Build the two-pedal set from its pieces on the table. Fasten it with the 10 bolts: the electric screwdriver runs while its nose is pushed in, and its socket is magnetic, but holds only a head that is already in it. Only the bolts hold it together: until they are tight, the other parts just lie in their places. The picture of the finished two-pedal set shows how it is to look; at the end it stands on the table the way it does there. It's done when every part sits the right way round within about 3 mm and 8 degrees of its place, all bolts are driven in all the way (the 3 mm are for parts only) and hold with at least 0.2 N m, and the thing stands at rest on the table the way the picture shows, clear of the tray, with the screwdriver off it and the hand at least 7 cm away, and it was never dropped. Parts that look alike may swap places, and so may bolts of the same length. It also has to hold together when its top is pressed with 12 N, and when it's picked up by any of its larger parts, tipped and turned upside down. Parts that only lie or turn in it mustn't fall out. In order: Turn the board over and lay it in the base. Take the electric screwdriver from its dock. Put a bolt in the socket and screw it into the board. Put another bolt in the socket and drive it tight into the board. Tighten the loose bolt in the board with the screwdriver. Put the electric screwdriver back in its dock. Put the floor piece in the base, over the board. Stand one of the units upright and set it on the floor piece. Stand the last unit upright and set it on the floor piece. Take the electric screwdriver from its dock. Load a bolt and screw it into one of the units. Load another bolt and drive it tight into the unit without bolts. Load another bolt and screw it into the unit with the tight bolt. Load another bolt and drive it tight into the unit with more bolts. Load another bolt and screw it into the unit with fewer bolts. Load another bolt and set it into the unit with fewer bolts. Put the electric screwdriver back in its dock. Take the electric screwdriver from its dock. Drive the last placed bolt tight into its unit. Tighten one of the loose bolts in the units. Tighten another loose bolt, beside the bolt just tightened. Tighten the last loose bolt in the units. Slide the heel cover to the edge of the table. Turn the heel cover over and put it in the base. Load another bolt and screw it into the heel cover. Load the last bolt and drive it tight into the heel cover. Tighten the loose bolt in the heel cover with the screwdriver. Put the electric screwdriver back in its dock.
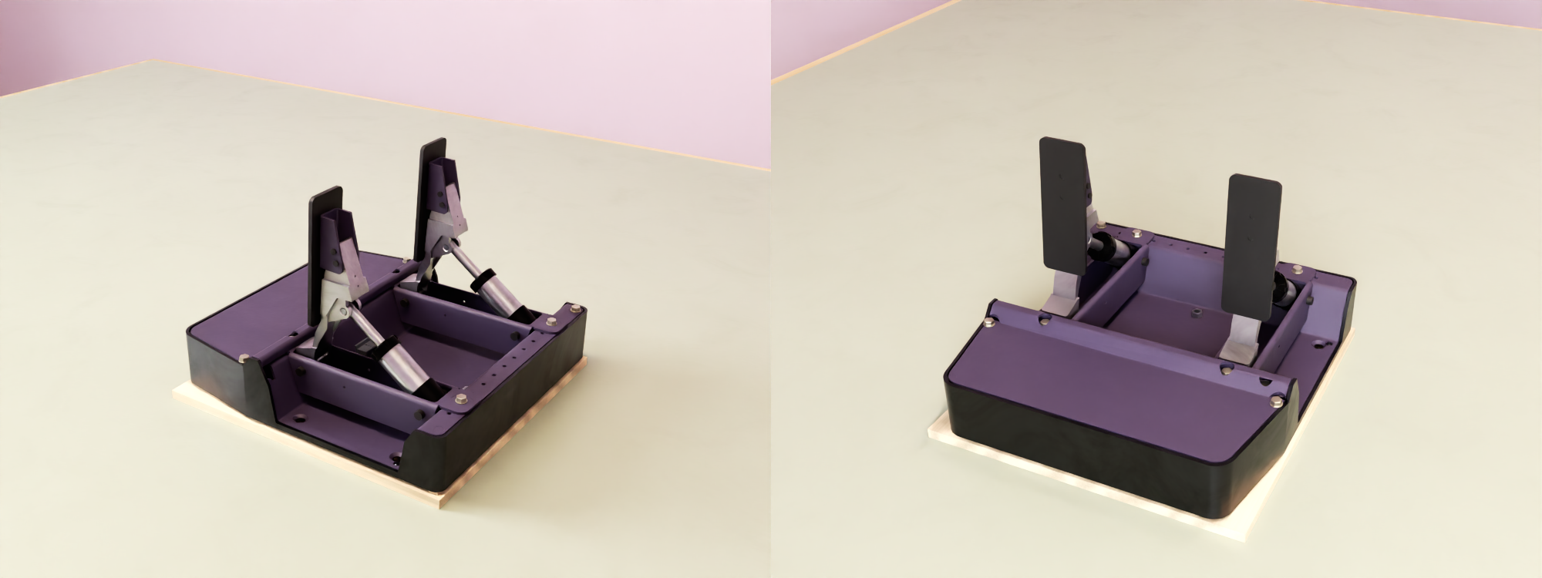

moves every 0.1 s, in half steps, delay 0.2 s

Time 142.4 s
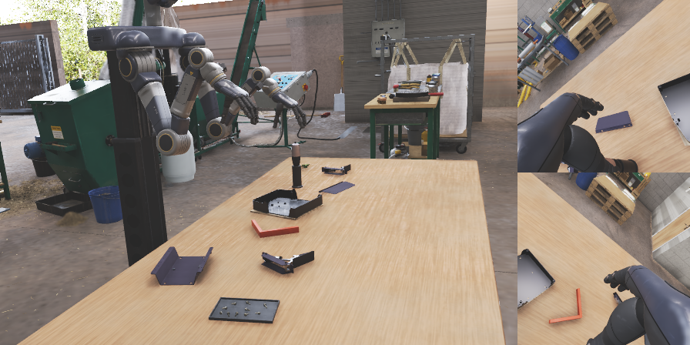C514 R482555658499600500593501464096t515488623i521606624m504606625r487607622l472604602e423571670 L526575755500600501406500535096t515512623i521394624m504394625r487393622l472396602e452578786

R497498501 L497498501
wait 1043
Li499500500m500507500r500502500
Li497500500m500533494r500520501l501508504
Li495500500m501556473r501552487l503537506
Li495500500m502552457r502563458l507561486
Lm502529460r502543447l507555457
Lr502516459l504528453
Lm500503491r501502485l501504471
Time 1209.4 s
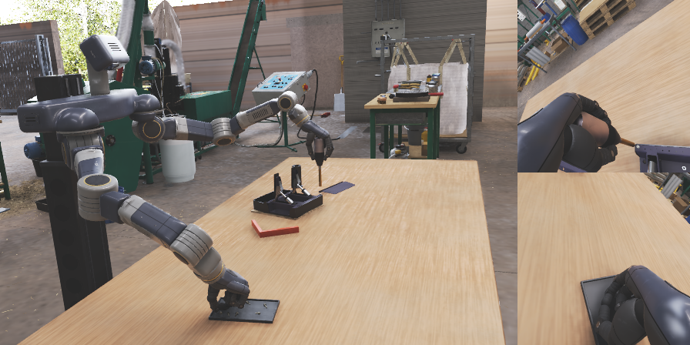C514 R473648514482598510580509559000t518540605i519554606m506545563r490541557l478542551e401578531 L551599703498600501401498514027t516473624i524431625m507431625r490457556l478458551e460575737

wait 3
Rr500501500
hold
hold
R496502501t500501500i500498500m500500501
R496500501r500500501l500499501
R496498501m500499502r500499501
R496494501m500499502r500499502l501499502
R496490501m500499503
R496488501r500500502 Lm500508498
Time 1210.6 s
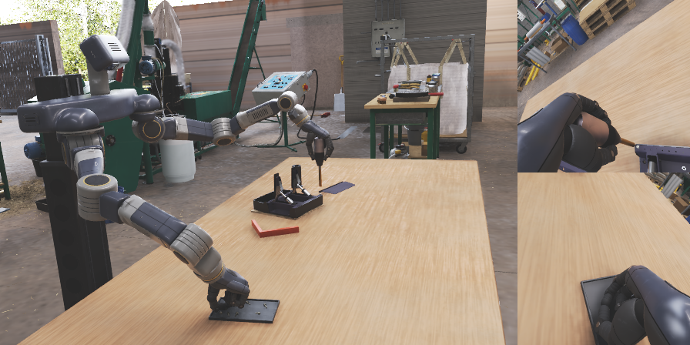C514 R473647514481598510580509559000t518540605i519554607m506544564r490542557l478541552e401578531 L551599703498600501401498514027t516473624i524431625m507431625r490457556l478458551e460575737

R497486501m500500502l500500501
R497482501
R497486503m500500501r500499501
Rl501499501
R497498501m500500501 Lm499509497
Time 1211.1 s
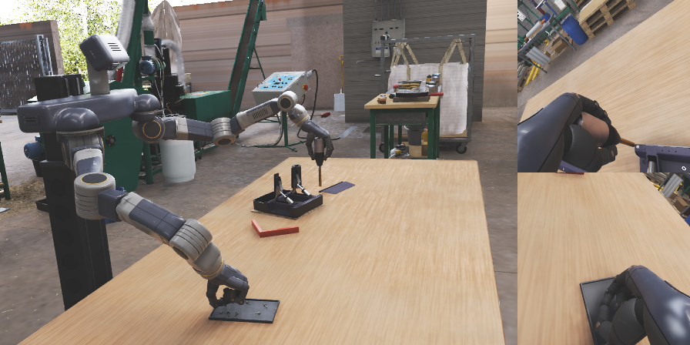C514 R472645514481598510580509559000t518540605i519553607m507544567r490542559l478541554e400577530 L551599703498600501401498514027t516473624i524431625m507431625r490457556l478458551e460575737

hold
hold
hold
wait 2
Rt500501500
hold
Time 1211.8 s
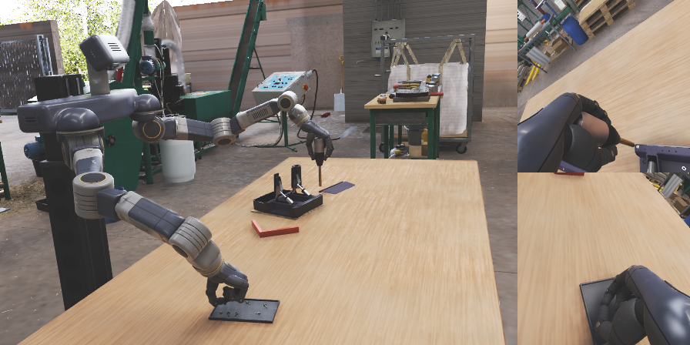C514 R472644514481598510580509559000t518540605i519553607m507544567r490541560l479540555e399576530 L551599703498600501401498514027t516473624i524431625m506431625r490457556l478458551e460575737

hold
hold
R497496501 L496496499
R497488501 L488492485
R499476504499500497500 L478488467500502500500
R501468522493498491500 L467484448500504500500
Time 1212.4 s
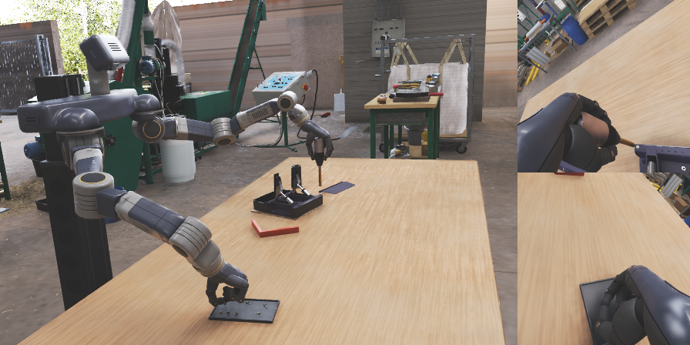C514 R472644514481598510580509559000t518540606i519554607m507544567r490541560l479540555e399576530 L551599702498600501401498514027t516473624i524431625m506431625r490457556l478458551e460575737

R503466541487494483500e436480476 L458480437500506500500
R503468560481492476500 L456478432500506500500t501481494e508494490
R504472573476492471500 L457478434500504500500
R506474587474490466500 L458476433500504500500
R506476599471488462500 L455476423500506500500
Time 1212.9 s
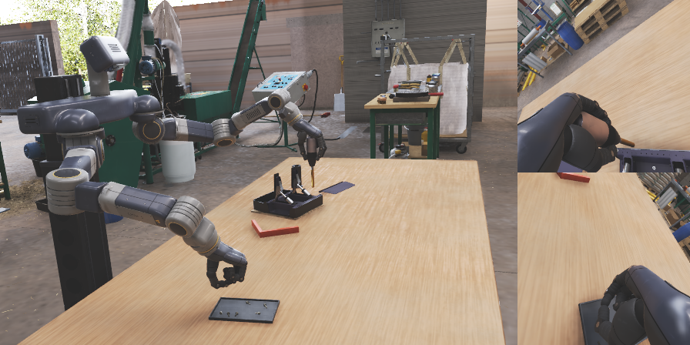C514 R474636523495600498579506562000t518540606i519554607m507544567r490541560l479540555e387572525 L541595687498600501402498518027t516473624i524431625m506431625r490457556l478458551e460576736

R508472604469488460500e455476495 L451472415500508500500e517486470
R510470605468488459500 L445472413500508500500
R509472596469488462500e499448497 L448476423500506500500
R505476582475488468500 L458478437500504500500
R502482573480488472500e500524500 L466480446499504502500
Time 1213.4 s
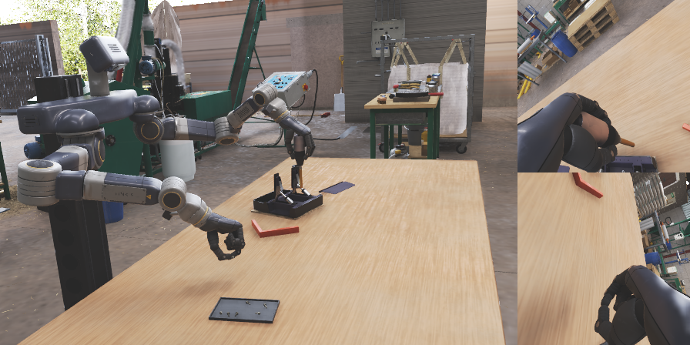C514 R478628550534589468572497570000t518540605i519553607m507544567r490541560l479540555e372562523 L528588663499600502403498525027t515473624i524431625m506431625r490457556l478458551e465572727

R504482573480490472500e489600507 L466480446499506502500e511482468
R507478579475490468500e493642521 L459480435500506500500
R510472586471490462500 L451476426500506500500
R509478596468488459500 L446480422500506500500
R510476599464488458500 L448474418500506500500
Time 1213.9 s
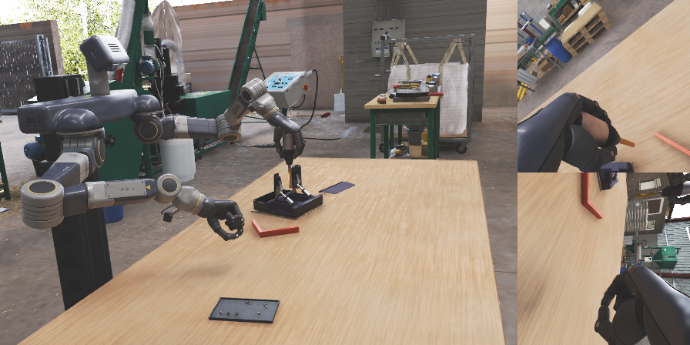C514 R481622571561566457562494578000t518540605i519553607m507544567r490541560l479540555e371587527 L517583645498600502404498529027t515473624i524431625m506431625r490457556l478458551e468568717

R509478596466488459500 L447472416500506500500e510474436
R508476594468488459500e514596575 L446474418500506500500
R509476590467488461500 L449476421500506500500
R514474583472490465500 L450476424500506500500
R520476551481494476500 L451482426500506500500i498510498
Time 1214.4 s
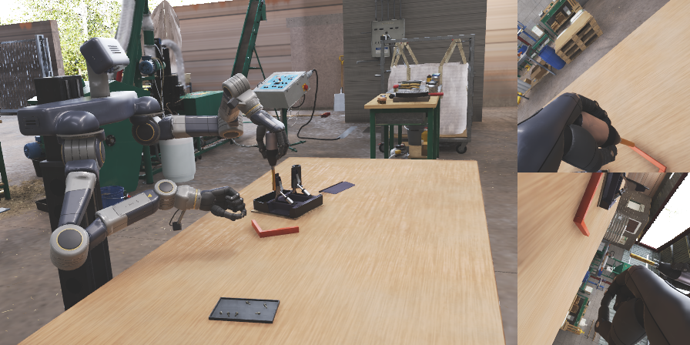C514 R485614597584524451551497586000t518540605i519553607m507544567r490541560l479540555e375616546 L504577622498600502406498535027t515473624i524431625m506431625r490457556l478458551e470560700

R526474524489496488500 L456478430498506499500
R521480505t500501500 L465484443500506500500
R515484501 L475488462
L487492483t501481494
L494494498498500499500
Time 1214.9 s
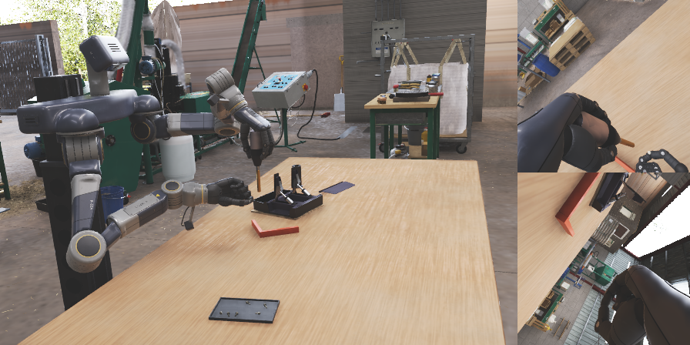C514 R490609604587510452548499588000t518540606i519553607m507544567r490541560l479540555e381620551 L494573606498600503408497539027t515473624i523431625m506431625r490457556l478458551e469557687

hold
Lm501508497
hold
hold
hold
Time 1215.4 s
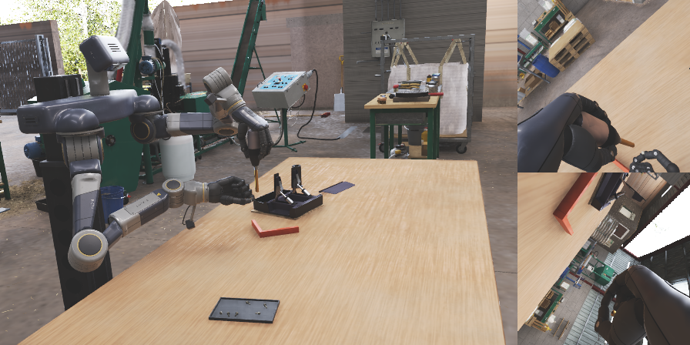C514 R491608604587510452548499588000t518540606i519553607m507544567r490541560l479540555e382619551 L493573605498600502408497539027t515473624i523431625m507431625r490457556l478458551e469557684

Rt500502499
hold
hold
hold
hold
hold
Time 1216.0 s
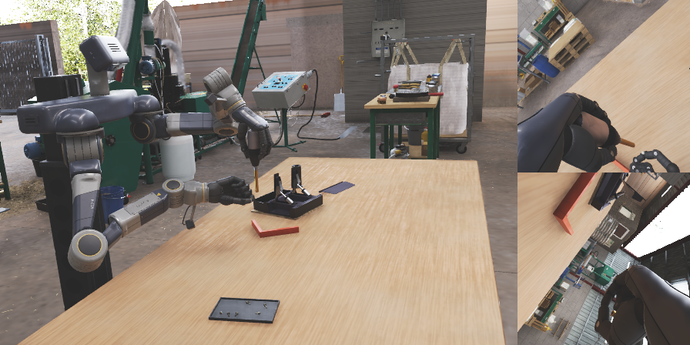C514 R491608604587510452548499588000t518541606i519553607m507544568r490541560l479540555e382619551 L493573605498600502408497539027t515473624i523431625m507431625r490457556l478458551e469557684

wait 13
Li499509498
L497498501500504500500
L493498502500510500500
L489500502500518500500
L484502505500528500500
L482502504500536500500
L482500504500538500500e505512523
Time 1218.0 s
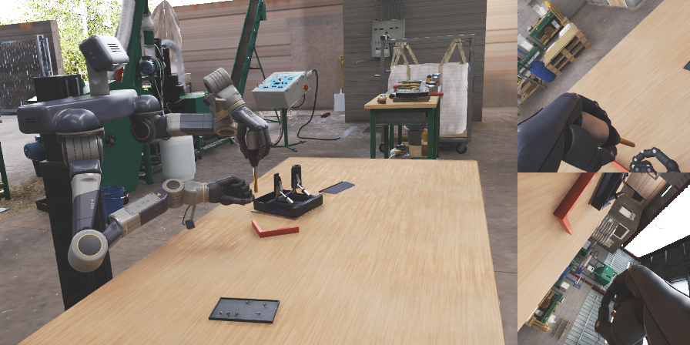C514 R491608604587510452548499588000t518541606i519553607m507544568r490541560l479540555e382619551 L493573605498600503411497546027t515473624i524431625m507431625r490457556l478458551e469558686

L482500502500536500500
L485498501498528499500
L489500501497518501500m499509497
Lt502481494
L497496501500502500500
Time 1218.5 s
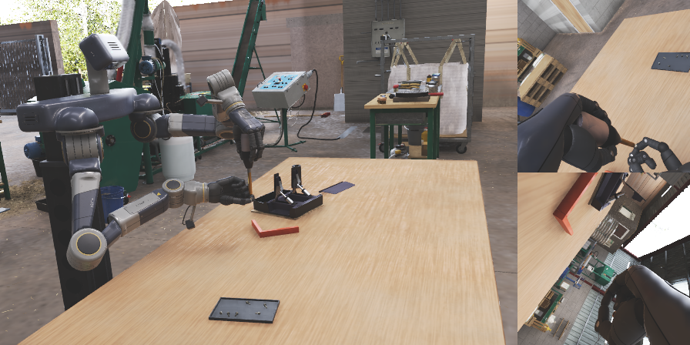C514 R491608604587510452548499588000t518541606i519553607m507544568r490541560l479540555e382619551 L488574605499600503430497572027t515473624i524431625m507431625r490457556l478458551e470562690

R497496501
L497496503
hold
hold
hold
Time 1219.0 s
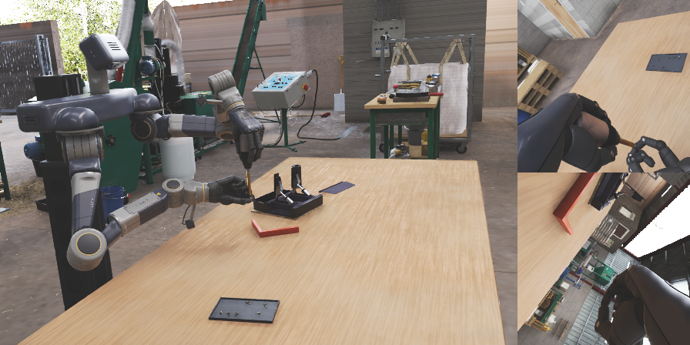C514 R491608604587510452548499588000t518541606i519553607m507544568r490541560l479540555e382619551 L488575605499600503433497574027t516473624i523431625m506431625r490457556l478458551e470562691

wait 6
Lt501481494
hold
hold
hold
Ri500499500
hold
hold
Ri500498499
hold
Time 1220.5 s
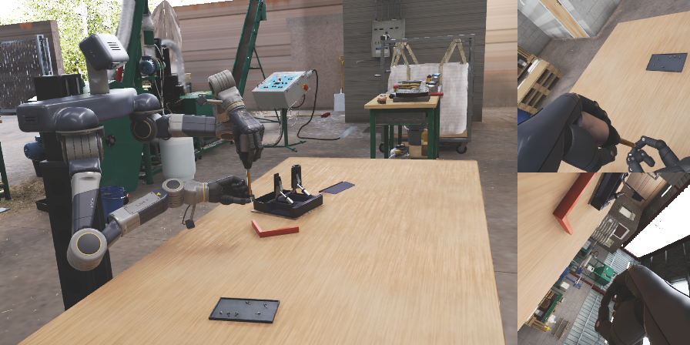C514 R491608604587510452548499588000t518541606i519554608m507544568r490541560l479540555e382619551 L488575605499600503433497574027t515473624i523431625m506431625r490457556l478458551e470562691

hold
L497498501
L500502500
L501504498
L501504498500502500500
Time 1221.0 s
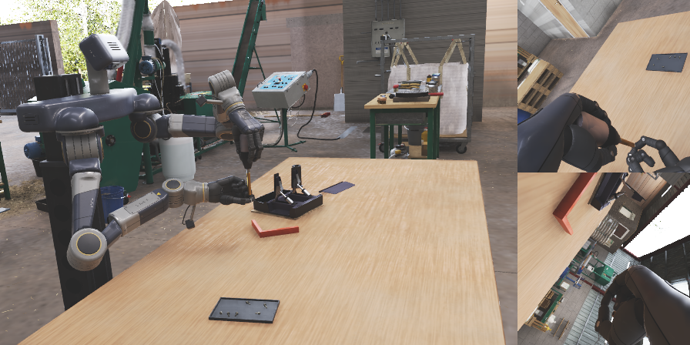C514 R491608604587510452548499588000t518541606i519553608m507544568r490541560l479540555e382619551 L488575605499600503433497574027t515473624i523431625m506431625r490457556l478458551e470562691

L500502500
L499502502
hold
L497500501
L497500501
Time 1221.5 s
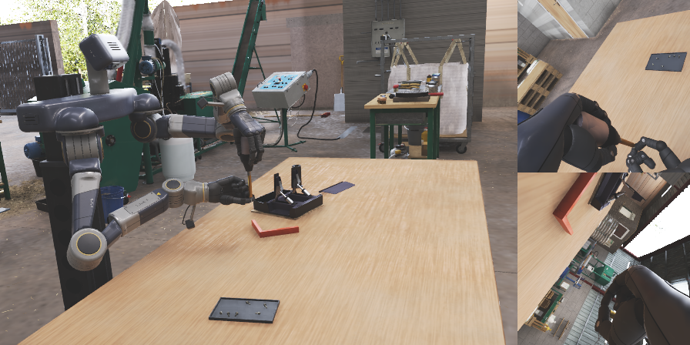C514 R491608604587510452548499588000t518541606i519553608m507544568r490541560l479540555e382619551 L489577604499600503433497575027t515473624i523431625m506431625r490457556l478458551e470563691

L497500501
L497498503500496500500
L497498503500488500500
L497498503500482500500
L499498504500482500500
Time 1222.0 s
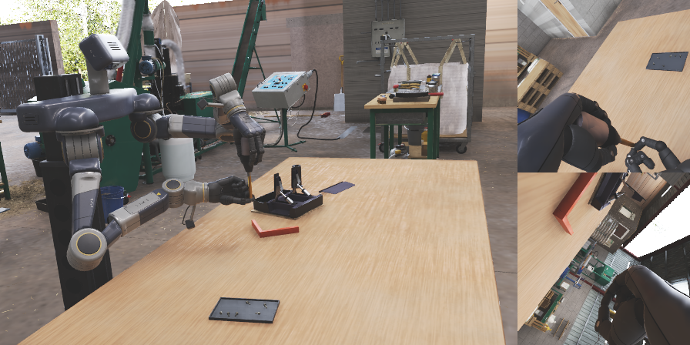C514 R491608604587510452548499588000t518541606i519553608m507544568r490541560l479540555e382619551 L489577605499600503432497573027t515473624i523431625m506431625r490457556l478458551e470564691

L497498503501496498500
L496500501501518498500
L496498501500534500500e502508513
L496498501499538502500
L495498502498534499500
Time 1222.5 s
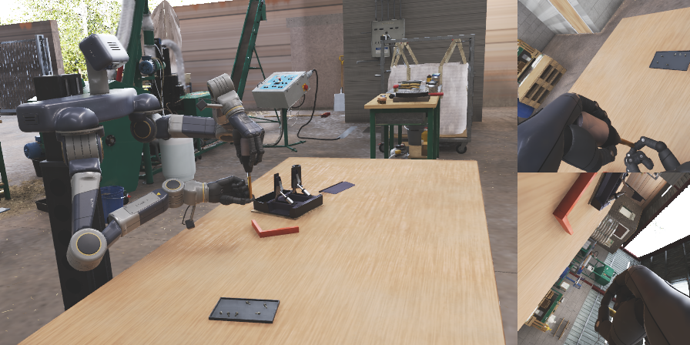C514 R491608604587510452548499588000t518541606i519554608m507544568r490541560l479540555e382619551 L488578605500600504435497576027t515473624i523431625m506431625r490457556l478458551e470564691

L497498503498528499500
L497498503499510502500
L499498502499486502500
L499498502500470500500
L499498502500464500500e499486496
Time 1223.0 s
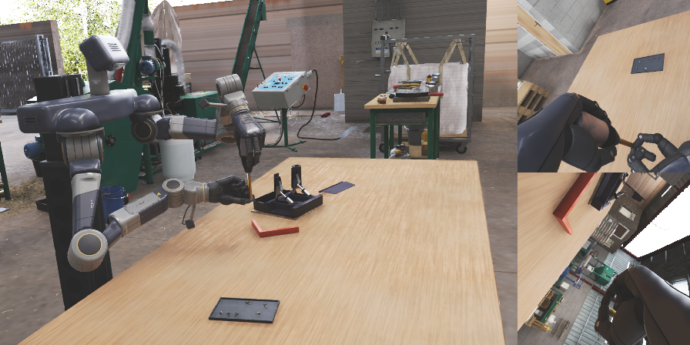C514 R491608604587510452548499588000t518541606i519554608m507544568r490541560l479540555e382619551 L488578605500600503448497585027t515473624i523431625m506431625r490457556l478458551e470566692

Re503500499 L499498502500462500500
L499498502500462500500
L498500499500470500500
L498496499500480500500t502481494
L496498499500498500500
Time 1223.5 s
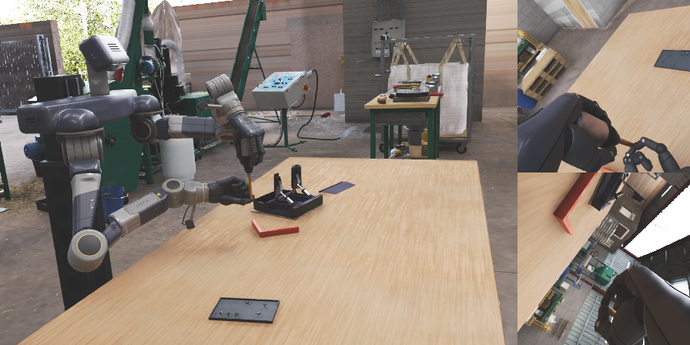C514 R491608604587510452548499588000t518541606i519554608m507544568r490541560l479540555e382619551 L489578605499600503422497562027t515473624i523431625m506431625r490457556l478458551e470563689

L496498501500520500500e502502511
L497498503500534500500
R499498502 L497498503498540499500
L497498503498536499500
L497498503500526500500t503481494
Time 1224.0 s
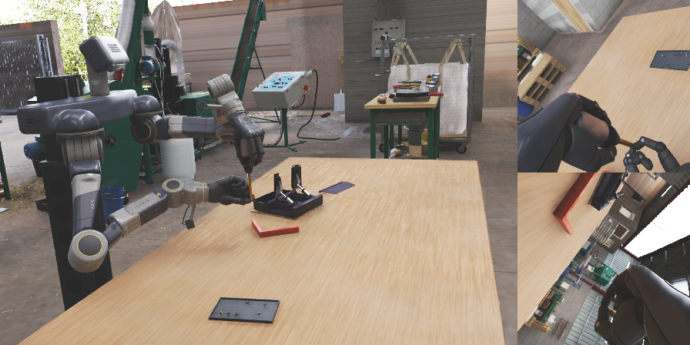C514 R491608604587510452548499588000t518541606i519554608m507544568r490541560l479540555e383619550 L488578604500600503434497575027t515473624i523431625m506431625r490457556l478458551e470564691

L497498503499508502500
L499498504499488502500
L499498502500478500500i498510497
L498498499500478500500
L497498501500484500500
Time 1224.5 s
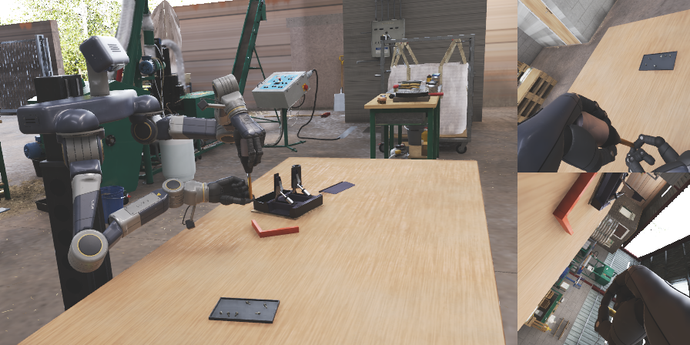C514 R491608604587510452548499588000t518541606i519554608m507544568r490541560l479540555e383619550 L488578605499600503438497578027t515473624i523431625m506431625r490457556l478458551e470565692

L497494503
L497490503i499509498
L497486501
L499484502t501481494e499488502
L499484502
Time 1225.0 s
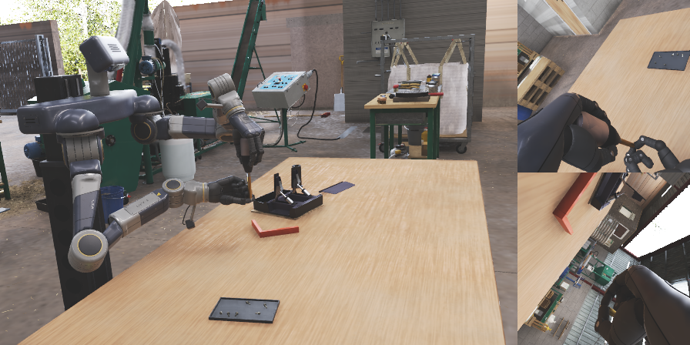C514 R491608604587510452548499588000t518541606i519554608m507544568r490541560l479540555e383619550 L488577605499600503431497572027t516473624i523431625m506431625r490457556l478458551e470564691

L506484502
L512484502
L517484500
Rt499501500 L520486498
L513488500
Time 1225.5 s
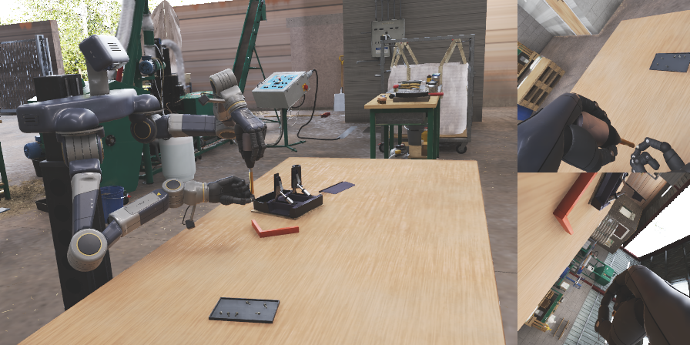C514 R491608604587510452548499588000t518541606i519554608m507544568r490541560l479540555e382619551 L491573605499600503431497572027t516473624i523431625m506431625r490457556l478458551e470560690

L504492501
L499496502t500481494
hold
Ri501497498
hold
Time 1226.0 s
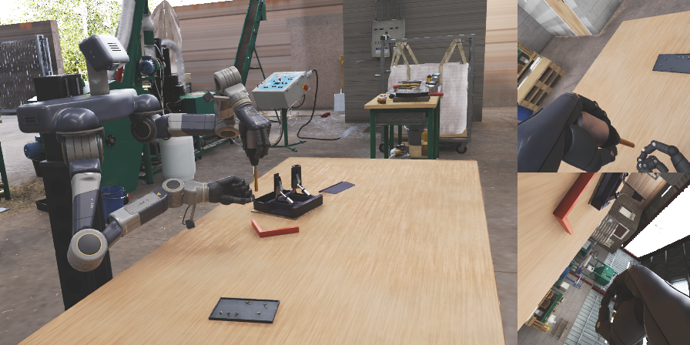C514 R491608604587510452548499588000t517540606i519554608m507544568r490541560l479540555e382619551 L493572604499600503431497572027t515473624i523431625m506431625r490457556l478458551e470560689

hold
hold
Rt501501499
hold
hold
hold
